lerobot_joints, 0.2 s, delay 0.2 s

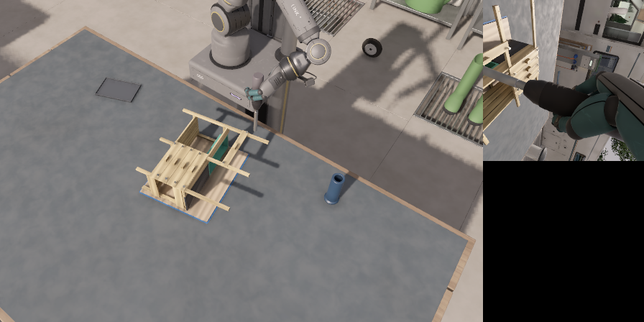R joints -78 15 -3 110 -52 91 66, 275 238 305, 10 -79 -61, 99 13 -1, 0, tips 12 40 102, 17 48 103, 3 37 103. Torso joints 572. Base. Camera 972 724 1138, -48 -35 -81, -60 80 1
{"j1.pos": -78.1, "j2.pos": 14.6, "j3.pos": -2.8, "j4.pos": 109.6, "j5.pos": -52.0, "j6.pos": 91.4, "j7.pos": 65.6, "grip.pos": 0, "thumb_x.pos": 12.4, "thumb_y.pos": 39.6, "thumb_z.pos": 102.0, "index_x.pos": 16.7, "index_y.pos": 47.6, "index_z.pos": 102.6, "middle_x.pos": 3.3, "middle_y.pos": 37.1, "middle_z.pos": 103.0, "t1.pos": 572.0, "forward.pos": 0.0, "left.pos": 0.0, "turn_left.pos": 0.0}

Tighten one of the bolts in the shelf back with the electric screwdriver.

{"j1.pos": -76.8, "j2.pos": 13.4, "j3.pos": -3.7, "j4.pos": 113.8, "j5.pos": -48.3, "j6.pos": 93.1, "j7.pos": 70.4, "grip.pos": 0, "thumb_x.pos": 10.4, "thumb_y.pos": 51.5, "thumb_z.pos": 96.6, "index_x.pos": 16.7, "index_y.pos": 37.8, "index_z.pos": 98.6, "middle_x.pos": 4.4, "middle_y.pos": 35.2, "middle_z.pos": 101.3, "t1.pos": 572.0, "forward.pos": 0.1, "left.pos": 0.2, "turn_left.pos": 0.0}
